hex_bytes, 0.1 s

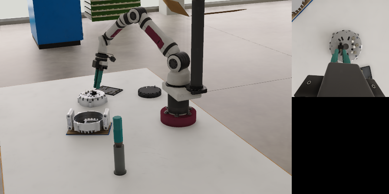R -277 708 1994, -20 96 -21, -65 3 76, 13. Camera 1561, -1 36 93, 100 2 0

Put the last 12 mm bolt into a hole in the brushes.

7EF8317ED7F77E57E0AC4
